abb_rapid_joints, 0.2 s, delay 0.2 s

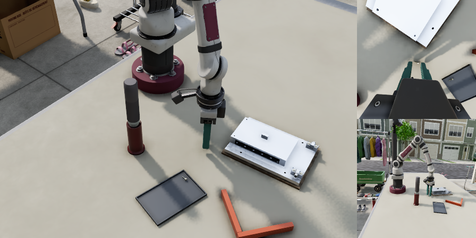R joints 26 36 121 -7 26 -66, 304 -148 27, 0 0 -100, 56 -83 0, 23. Camera 716 -785 821, -45 57 -69, 77 63 1
MoveAbsJ [25.8,35.7,121.4,-7.2,26.0,-66.3], vmax, fine, tool0;
g_MoveTo 23.0;

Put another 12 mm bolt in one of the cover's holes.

MoveAbsJ [25.8,35.8,120.6,-8.1,26.9,-93.5], vmax, fine, tool0;
g_MoveTo 12.1;
